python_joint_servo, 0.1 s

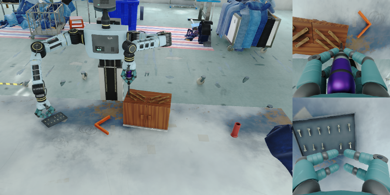R joints 76 57 -109 76 -87 53 -114, 506 -370 778, 8 8 -99, 68 -74 0, 10, tips 19 -13 109, 19 13 110, -19 13 109, -19 -13 109. L joints 114 49 -103 103 -73 92 -38, 464 199 1083, 0 0 -100, -1 -100 0, 10, tips 18 13 130, 19 -13 130, -19 -8 129, -19 7 130. Torso joints 720. Base. Camera 1777 289 1832, -83 2 -56, -1 100 5
right.servo_j([1.327, 0.993, -1.905, 1.329, -1.527, 0.919, -1.986])
right.gripper.move(0.010)
right.move_thumb(0.019, -0.013, 0.109)
right.move_index(0.019, 0.013, 0.110)
right.move_middle(-0.019, 0.013, 0.109)
right.move_ring(-0.019, -0.013, 0.109)
left.servo_j([1.996, 0.858, -1.796, 1.801, -1.282, 1.600, -0.659])
left.gripper.move(0.010)
left.move_thumb(0.018, 0.013, 0.130)
left.move_index(0.019, -0.013, 0.130)
left.move_middle(-0.019, -0.008, 0.129)
left.move_ring(-0.019, 0.007, 0.130)
torso.move(0.720)
base.move(0.000, 0.000, 0.000)

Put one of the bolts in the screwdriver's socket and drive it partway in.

right.servo_j([1.328, 0.992, -1.905, 1.328, -1.527, 0.920, -1.986])
right.move_thumb(0.019, -0.013, 0.110)
left.servo_j([1.990, 0.861, -1.799, 1.802, -1.285, 1.594, -0.660])
left.gripper.move(0.000)
left.move_thumb(0.017, -0.013, 0.114)
left.move_index(0.023, 0.028, 0.095)
left.move_middle(-0.013, 0.018, 0.112)
left.move_ring(-0.013, -0.020, 0.111)
